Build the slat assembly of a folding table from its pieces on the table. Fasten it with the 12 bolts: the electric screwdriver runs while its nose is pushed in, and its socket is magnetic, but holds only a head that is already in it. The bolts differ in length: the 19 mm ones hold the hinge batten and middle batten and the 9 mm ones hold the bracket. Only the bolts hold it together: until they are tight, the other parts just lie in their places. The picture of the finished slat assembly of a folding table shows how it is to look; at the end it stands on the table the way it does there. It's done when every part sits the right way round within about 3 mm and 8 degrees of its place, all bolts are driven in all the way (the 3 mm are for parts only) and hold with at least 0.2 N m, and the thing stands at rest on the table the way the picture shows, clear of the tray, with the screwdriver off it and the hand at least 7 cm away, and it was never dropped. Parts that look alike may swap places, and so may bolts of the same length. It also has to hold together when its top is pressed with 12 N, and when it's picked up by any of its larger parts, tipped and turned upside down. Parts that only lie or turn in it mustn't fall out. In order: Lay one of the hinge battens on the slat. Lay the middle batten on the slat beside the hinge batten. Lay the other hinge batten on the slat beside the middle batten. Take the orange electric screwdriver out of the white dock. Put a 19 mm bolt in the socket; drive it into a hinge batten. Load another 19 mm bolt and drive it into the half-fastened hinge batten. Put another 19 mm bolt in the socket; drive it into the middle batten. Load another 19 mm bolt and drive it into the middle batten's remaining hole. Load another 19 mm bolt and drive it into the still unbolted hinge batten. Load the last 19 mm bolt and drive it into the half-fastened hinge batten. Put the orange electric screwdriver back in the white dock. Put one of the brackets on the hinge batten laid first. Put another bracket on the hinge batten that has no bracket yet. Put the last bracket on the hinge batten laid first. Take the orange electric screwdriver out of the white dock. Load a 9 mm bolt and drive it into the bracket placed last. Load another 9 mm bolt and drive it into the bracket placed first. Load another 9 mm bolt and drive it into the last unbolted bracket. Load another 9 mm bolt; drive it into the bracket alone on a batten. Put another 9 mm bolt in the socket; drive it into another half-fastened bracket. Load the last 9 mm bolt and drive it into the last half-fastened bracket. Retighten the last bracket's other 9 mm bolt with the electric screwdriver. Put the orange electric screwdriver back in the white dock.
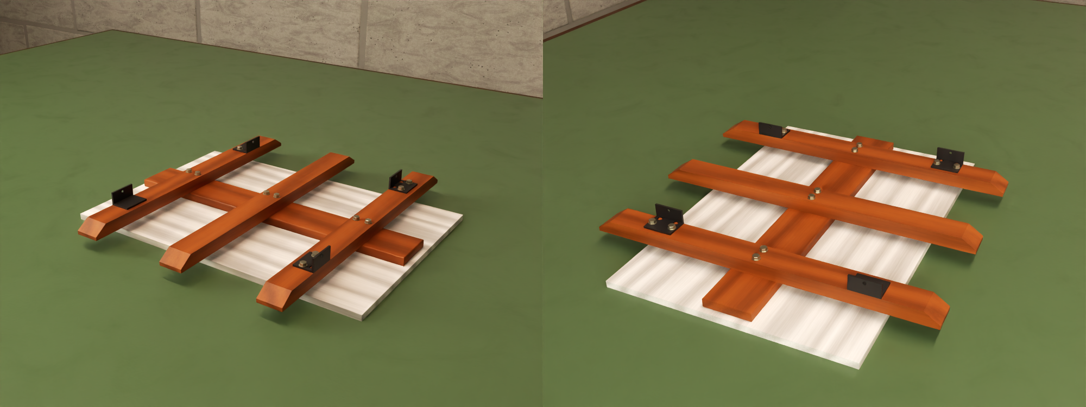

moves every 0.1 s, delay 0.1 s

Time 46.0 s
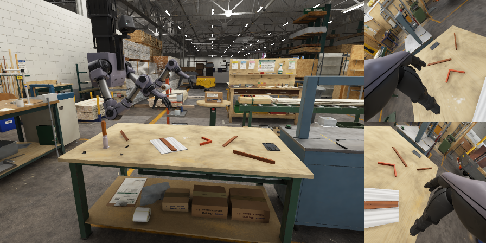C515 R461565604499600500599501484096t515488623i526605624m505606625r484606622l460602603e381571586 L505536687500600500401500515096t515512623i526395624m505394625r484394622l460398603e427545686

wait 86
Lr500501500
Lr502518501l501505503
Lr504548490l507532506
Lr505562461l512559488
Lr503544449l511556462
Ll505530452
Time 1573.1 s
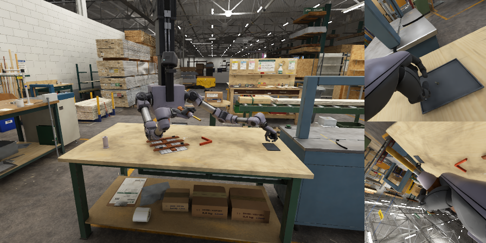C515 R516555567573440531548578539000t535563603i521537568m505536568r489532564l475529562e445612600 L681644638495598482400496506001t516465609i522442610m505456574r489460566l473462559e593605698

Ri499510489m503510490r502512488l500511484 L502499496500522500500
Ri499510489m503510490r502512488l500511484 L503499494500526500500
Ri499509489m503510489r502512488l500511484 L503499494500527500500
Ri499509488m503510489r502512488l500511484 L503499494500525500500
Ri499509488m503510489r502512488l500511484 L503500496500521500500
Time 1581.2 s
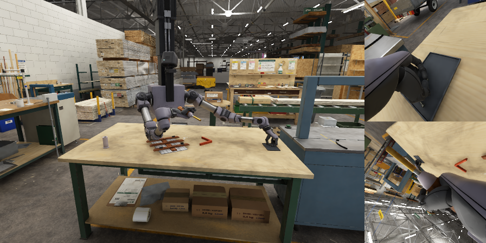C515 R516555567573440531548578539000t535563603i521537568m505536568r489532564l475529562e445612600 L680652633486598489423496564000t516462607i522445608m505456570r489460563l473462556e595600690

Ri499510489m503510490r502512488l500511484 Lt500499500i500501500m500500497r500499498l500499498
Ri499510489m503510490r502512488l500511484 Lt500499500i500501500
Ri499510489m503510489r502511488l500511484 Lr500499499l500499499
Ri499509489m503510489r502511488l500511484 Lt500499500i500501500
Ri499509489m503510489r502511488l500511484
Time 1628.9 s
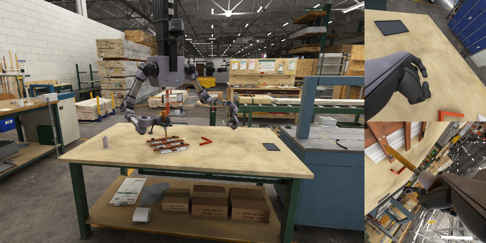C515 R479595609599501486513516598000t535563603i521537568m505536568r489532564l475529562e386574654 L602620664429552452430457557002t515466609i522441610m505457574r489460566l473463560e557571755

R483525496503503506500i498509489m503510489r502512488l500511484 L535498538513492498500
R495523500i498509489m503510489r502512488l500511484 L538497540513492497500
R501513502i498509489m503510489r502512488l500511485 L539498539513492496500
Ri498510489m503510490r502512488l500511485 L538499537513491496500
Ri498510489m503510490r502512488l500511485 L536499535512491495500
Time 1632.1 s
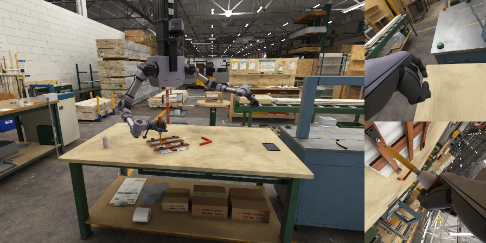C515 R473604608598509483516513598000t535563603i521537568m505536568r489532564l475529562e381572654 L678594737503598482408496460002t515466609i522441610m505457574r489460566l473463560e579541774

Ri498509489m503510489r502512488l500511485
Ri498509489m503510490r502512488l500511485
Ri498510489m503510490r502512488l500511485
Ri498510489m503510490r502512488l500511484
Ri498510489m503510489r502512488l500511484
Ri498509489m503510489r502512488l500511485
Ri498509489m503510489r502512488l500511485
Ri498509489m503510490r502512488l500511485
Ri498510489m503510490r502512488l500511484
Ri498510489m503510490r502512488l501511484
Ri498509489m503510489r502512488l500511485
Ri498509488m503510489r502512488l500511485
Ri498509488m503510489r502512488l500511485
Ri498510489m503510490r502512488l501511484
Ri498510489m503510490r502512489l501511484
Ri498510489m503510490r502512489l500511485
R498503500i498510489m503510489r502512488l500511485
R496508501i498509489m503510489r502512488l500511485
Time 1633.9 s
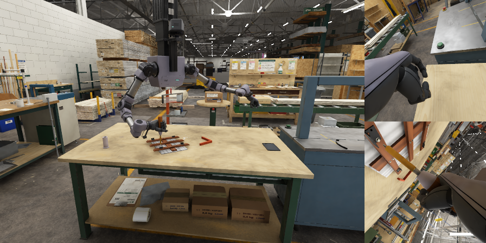C515 R473604608598509483516513598000t535563603i521537568m505536568r489532564l475529562e381572654 L678594737503598482408496460002t515466609i522441610m505457574r489460566l473463560e579541774

R494511501i498509489m503510489r502512488l501511484
R494511500i498509489m503510490r502512488l501511484
R496508499i498509489m503510490r502512488l501511485
Ri498510489m503510490r502512488l500511485
Ri498509489m503510489r502512488l501511485
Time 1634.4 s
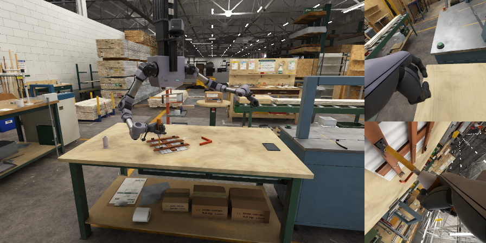C515 R470609608598508483516513598000t535563603i521537568m505536568r489532564l475529562e382572654 L678594737503598481408496460002t515466609i522441610m505457574r489460566l473463560e579541774

Ri498509488m503510489r502512488l501511484
Ri498509488m503510489r502511488l501511484
Ri498510489m503510489r502512488l501511484
Ri498510489m503510490r502512488l500511485
Ri498510489m503510490r502512488l500511485
Ri498510489m503510490r502512488l501511485
Ri498509489m503510489r502512488l501511484
Ri498509489m503510489r502512488l501511484
Ri498510489m503510489r502512488l501511485
Ri498510489m503510490r502512488l501511485
Ri498510489m503510490r502512488l501511485
Ri498509489m503510490r502512488l501511484
Ri498509489m503510489r502512488l501511484
Ri498509489m503510489r502512488l501511485
Ri498510489m503510489r502512488l501511485
Ri498510489m503510490r502512488l501511485
Ri498509489m503510490r502511488l501511484
Ri498509488m503510490r502511488l501511484
Ri498509488m503510489r502511488l501511485
Ri498510489m503510489r502512488l501511485
Ri498510489m503510489r502512488l501511485
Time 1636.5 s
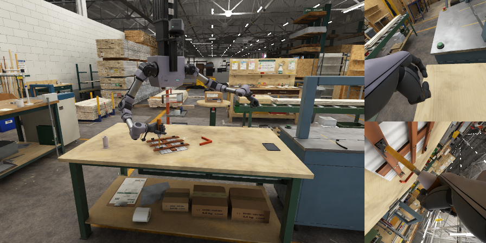C515 R470609608598509483516513598000t535563603i521537568m505536568r489532564l475529562e382572654 L678594737503598482408496460002t515466609i522441610m505457574r489460566l473463560e579541774

Ri498510489m503510490r502512488l501511485
Ri498510489m503510490r502512488l501511484
Ri498510489m503510490r502512488l501511484
Ri498509489m503510489r502512488l501511485
Ri498509489m503510489r502512488l501511485
Ri498510489m503510489r502512488l501511485
Ri498510489m503510490r502512488l501511484
R500501500i498510489m503510490r502512488l501511484
R500503500i498509489m503510490r502512488l501511485
R500504501i498509489m503510490r502512488l501511485
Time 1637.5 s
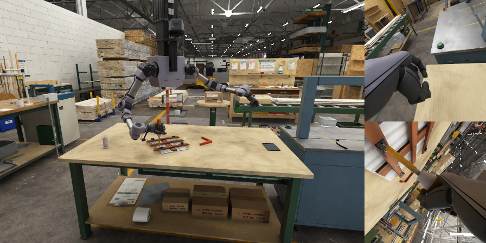C515 R470610608598509483516513598000t535563603i521537568m505536568r489532564l475529562e382572654 L678594737503598481408496460002t515466609i522441610m505457574r489460566l473463560e579541774

R499504501i498509489m503510489r502512488l501511485
R499504501i498510489m503510489r502511488l501511484
Ri498510489m503510489r502511488l501511484
R499502501i498509488m503510490r502512488l501511485
R499501501501500501500i498509489m503510490r502512488l501511485
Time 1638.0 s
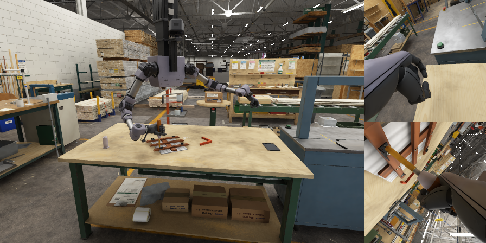C515 R470612608598508483516513598000t535563603i521537568m505536568r489532564l475529562e383573655 L678594737503598482408496460002t515466609i522441610m505457574r489460566l473463560e579541774

Ri498510489m503510490r502512488l501511485
R500501500i498510489m503510489r502512488l501511485
R499502501i498510489m503510489r502511488l501511485
R500502501i498509489m503510489r502511488l501511484
R500499500i498510489m503510490r502512488l501511484
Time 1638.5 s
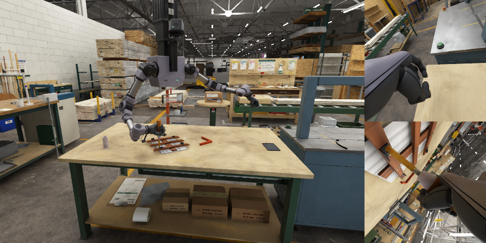C515 R470612608598508483516513598000t535563603i521537568m505536568r489532564l475529562e384573655 L678594737503598481408496460002t515466609i522441610m505457574r489460566l473463560e579541774

R499499500i498510488m503510490r502512488l501511485
Ri498510489m503510490r502512488l501511485
Ri498510489m503510490r502512488l501511485
Ri498509488m503510489r502512488l501511485
Ri498509488m503510489r502512488l501511484
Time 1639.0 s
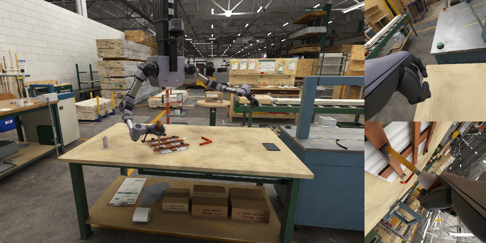C515 R470612608598508483516513598000t535563603i521537568m505536568r489532564l475529562e384573655 L678594737503598481408496460002t515466609i522441610m505457574r489460566l473463560e579541774

Ri498510489m503510489r502512488l501511484
Ri498510489m503510490r502512488l501511485
Ri498510489m503510490r502512488l501511485
Ri498510489m503510490r502512488l501511485
Ri498510489m503510490r502512488l501511484
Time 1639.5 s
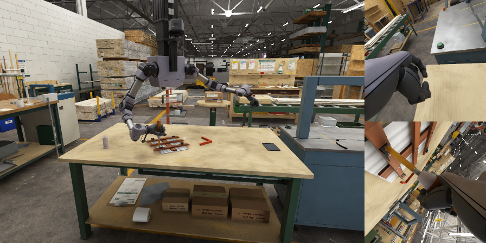C515 R470612608598508483516512598000t535563603i521537568m505536568r489532564l475529562e384573655 L678594737503598481408496460002t515466609i522441610m505457574r489460566l473463560e579541774

Ri498510489m503510489r502512488l501511484
Ri498510489m503510489r502512488l501511485
Ri498510489m503510489r502512488l501511485
Ri498509489m503510490r502512488l501511485
Ri498509489m503510490r502512488l501511484
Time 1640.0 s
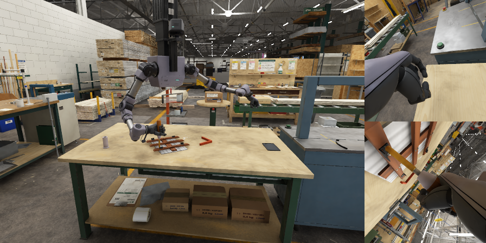C515 R470612608598508483516513598000t535563603i521537568m505536568r489532564l475529562e384573655 L678594737503598481408496460002t515466609i522441610m505457574r489460566l473463560e579541774

Ri498510488m503510490r502512488l501511484
Ri498510488m503510490r502512488l501511485
Ri498510489m503510489r502512488l501511485
Ri498510489m503510489r502512488l501511485
Ri498510489m503510489r502512488l501511484
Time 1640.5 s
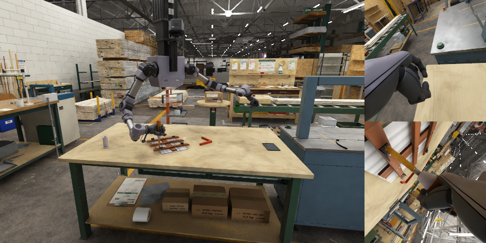C515 R470612608598508483516512598000t535563603i521537568m505536568r489532564l475529562e384573655 L678594737503598481408496460002t515466609i522441610m505457574r489460566l473463560e579541774

Ri498510489m503510490r502512488l501511484
Ri498510489m503510490r502512488l501511485
Ri498510489m503510490r502512488l501511485
Ri498509489m503510490r502512488l501511485
Ri498509488m503510489r502512488l501511484
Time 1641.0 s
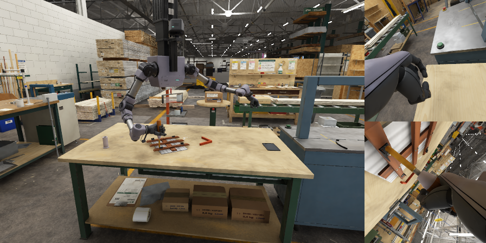C515 R470612608598508483516512598000t535563603i521537568m505536568r489532564l475529562e384573655 L678594737503598481408496460002t515466609i522441610m505457574r489460566l473463560e579541774

Ri498509488m503510489r502512488l501511484
Ri498510489m503510489r502512488l501511485
Ri498510489m503510490r502512488l501511485
Ri498510489m503510490r502512488l501511485
Ri498510489m503510490r502512488l501511484
